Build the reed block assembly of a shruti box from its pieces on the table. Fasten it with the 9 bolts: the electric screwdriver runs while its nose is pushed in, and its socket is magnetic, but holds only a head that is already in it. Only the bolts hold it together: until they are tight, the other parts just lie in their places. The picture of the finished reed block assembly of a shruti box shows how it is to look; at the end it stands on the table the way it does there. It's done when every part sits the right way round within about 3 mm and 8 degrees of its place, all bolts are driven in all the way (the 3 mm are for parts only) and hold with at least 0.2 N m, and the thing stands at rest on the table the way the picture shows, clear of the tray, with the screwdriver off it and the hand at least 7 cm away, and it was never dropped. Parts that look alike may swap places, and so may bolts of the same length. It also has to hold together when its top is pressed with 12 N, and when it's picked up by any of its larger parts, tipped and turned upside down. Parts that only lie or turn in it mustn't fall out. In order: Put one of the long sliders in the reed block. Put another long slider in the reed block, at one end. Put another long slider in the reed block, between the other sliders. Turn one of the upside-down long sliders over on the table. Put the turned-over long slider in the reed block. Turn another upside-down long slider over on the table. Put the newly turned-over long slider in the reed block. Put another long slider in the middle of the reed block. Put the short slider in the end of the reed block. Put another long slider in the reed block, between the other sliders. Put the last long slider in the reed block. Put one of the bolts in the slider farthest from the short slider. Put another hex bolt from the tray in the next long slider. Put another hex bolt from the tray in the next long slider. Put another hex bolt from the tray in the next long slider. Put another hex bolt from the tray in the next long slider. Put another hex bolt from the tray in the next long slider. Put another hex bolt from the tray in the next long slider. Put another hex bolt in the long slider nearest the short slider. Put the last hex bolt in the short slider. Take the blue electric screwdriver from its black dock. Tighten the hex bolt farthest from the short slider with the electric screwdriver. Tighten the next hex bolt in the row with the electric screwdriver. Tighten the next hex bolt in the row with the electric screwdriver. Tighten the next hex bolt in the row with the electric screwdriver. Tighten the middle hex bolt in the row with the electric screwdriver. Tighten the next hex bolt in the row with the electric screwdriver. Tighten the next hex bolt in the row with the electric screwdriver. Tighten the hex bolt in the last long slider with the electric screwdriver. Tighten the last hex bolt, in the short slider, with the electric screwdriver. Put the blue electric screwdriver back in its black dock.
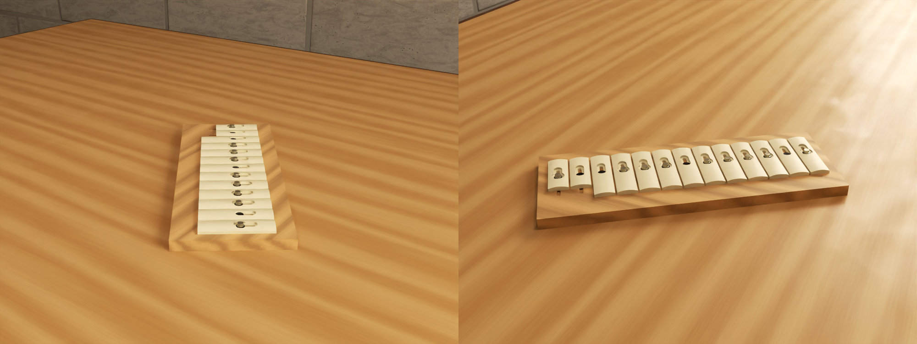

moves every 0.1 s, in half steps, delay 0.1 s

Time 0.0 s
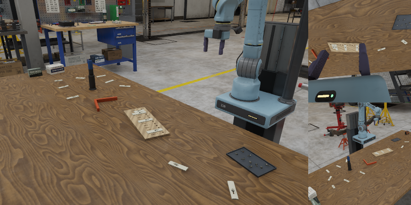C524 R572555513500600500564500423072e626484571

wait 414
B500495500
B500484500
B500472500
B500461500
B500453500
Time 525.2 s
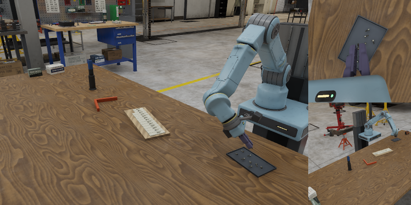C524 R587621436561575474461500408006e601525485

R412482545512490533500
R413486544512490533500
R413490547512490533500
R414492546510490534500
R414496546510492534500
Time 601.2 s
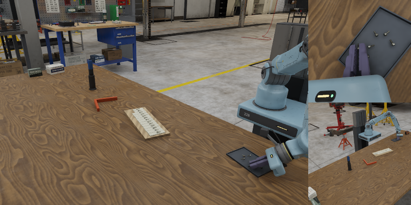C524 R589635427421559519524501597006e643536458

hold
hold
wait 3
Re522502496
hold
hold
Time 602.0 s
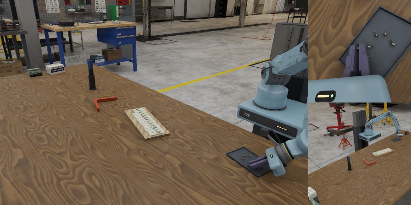C524 R589635427421559519524501597006e645536458

hold
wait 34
R500500500
R500496500
R500492500
R497480502499500498500
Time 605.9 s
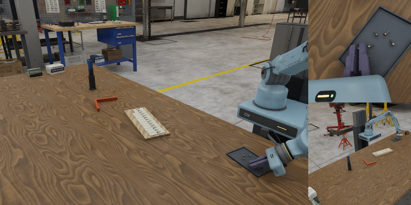C524 R589635427421559519524500597006e646536458

R492470506499502496500
R475458521497508490500
R458452534494512482500
R443454544492516476500
R434462549490520473500
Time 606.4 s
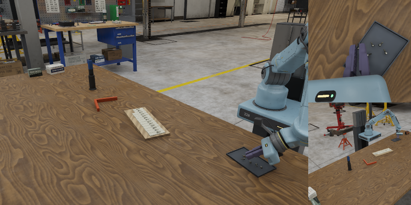C524 R584626431427565522529501596006e640527465

R431472551489522471500
R428476553486522471500
R428480553484520472500
R428484553484520472500
R430488554484520472500
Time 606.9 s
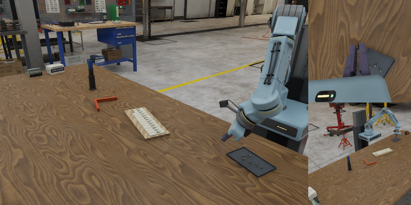C524 R565618445452584525547501588006e618516481

R430490554484520475500
R427494556481520474500
R427496556481520474500
R429500555479520475500
R430502554478522477500
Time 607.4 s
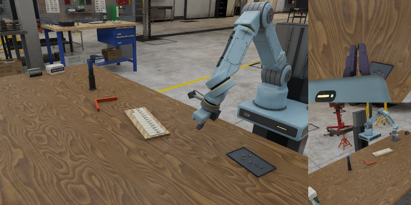C524 R545616460478596517563501578006e598515500

R429504555479520478500
R430506554479520478500
R429508555475520479500
R429510555473520480500
R432514553474520482500
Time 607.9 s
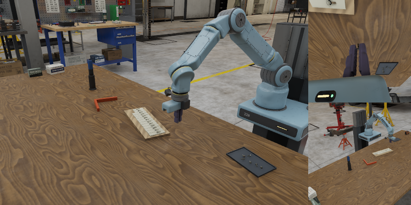C524 R525617475501600498577501564006e580523519

R430518554474520482500
R430524557475522483500
R435528553475520486500
R444534546476516488500
R456540538481512491500
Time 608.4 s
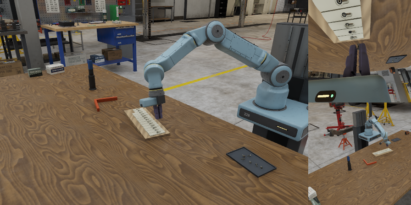C524 R507622489514595472588501548006e565538537

R474536522489508496500
R487528509495504496500
R497516502499502498500
hold
hold
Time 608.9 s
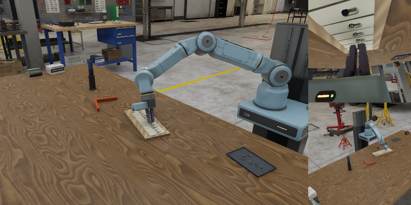C524 R500630495517591462591500542006e560549542

hold
hold
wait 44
R500502500
R498506501
R498508501
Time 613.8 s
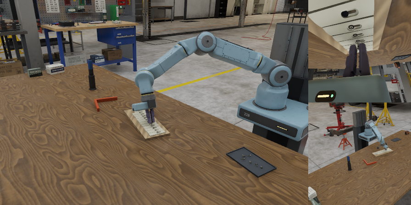C524 R500630495517591463591500542006e560549542

R500506500
hold
hold
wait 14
R500504500
R500508500
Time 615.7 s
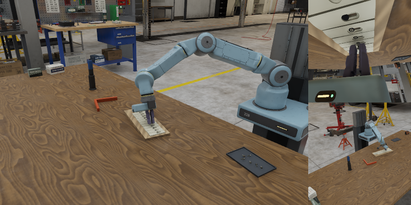C524 R500632495517591463591500542006e559550542

R500508500
R500504500
hold
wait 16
R500500500500500500504
hold
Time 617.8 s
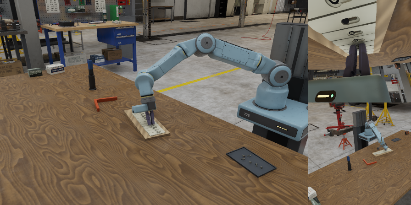C524 R500633495517591463591500542006e559551542

hold
hold
R501498502
R501494502
R500492500
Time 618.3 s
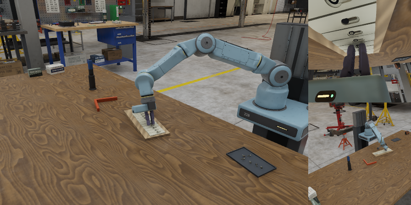C524 R500633495517591463591500542010e559551543

hold
hold
hold
hold
hold
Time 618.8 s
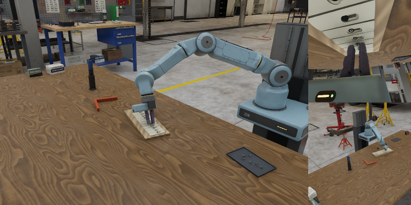C524 R500632495517591463591500542010e559550543

hold
hold
hold
hold
hold
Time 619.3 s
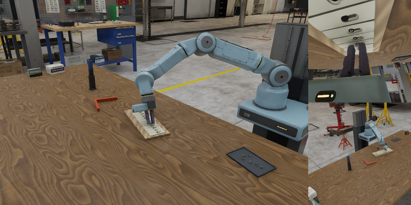C524 R500632495517591463591500542010e559550543

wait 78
R500498500
R500494500
R502484499
R506474498501498502500
R520466490508492504500
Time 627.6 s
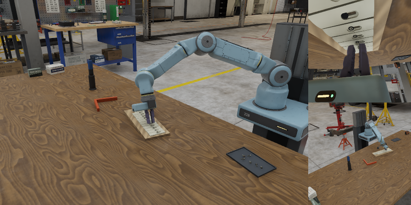C524 R500630495517591463591500542010e560549543

R537458480515486507500
R555456470520482510500
R563462468522480513500
R569470462523478515500
R567480463523476515500
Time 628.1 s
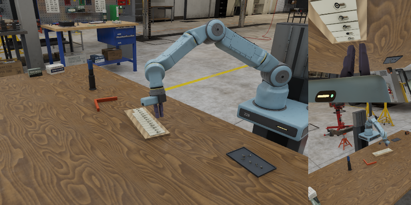C524 R512620489513597478585501553010e568533535

R567484463523476518500
R567486463523476518500
R569488462521476519500
R567494463520478520500
R567494463520476520500
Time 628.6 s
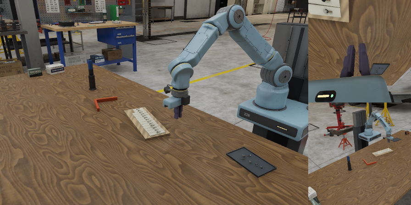C524 R530615479499600500570501571010e583518521

R567494463518476521500
R569496462518476524500
R566498461518478524500
R566502461517478523500
R566504461515476524500
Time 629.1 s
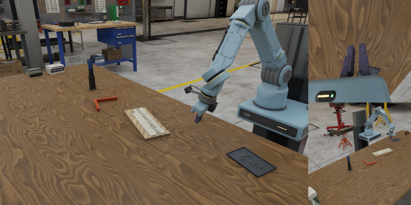C524 R549614469476596515553501585010e601509506

R567504463512476526500
R567508463512476526500
R567510463512478526500e569502449
R567512463510478527500
R569514462509476528500
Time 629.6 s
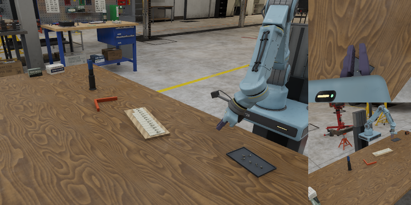C524 R567616459450585517533500595010e620508491

R570518461506476528500
R567524463506478528500
R568530465506478528500
R561538468503480525500
R549544472503482520500
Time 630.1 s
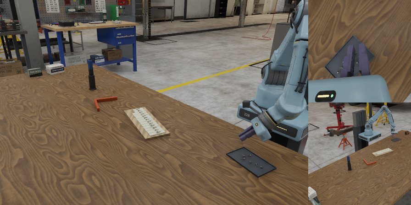C524 R586622449427568508511500599010e641514476

R531542482501488514500
R516534491500494507500
R508522497
hold
hold
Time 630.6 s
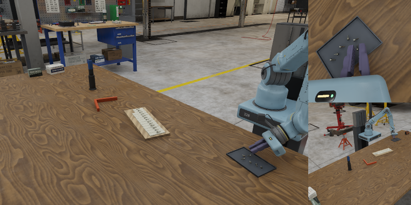C524 R594631444419559502502500600010e649524466

hold
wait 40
R499502498
R498506497498498501500
R496510495
R496512495
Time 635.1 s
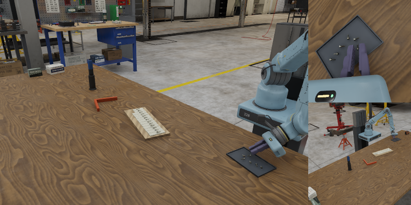C524 R594632444419559501501500600010e649525466

R495510496
R499508498
R500508500500498500500
R500508500
R500508500
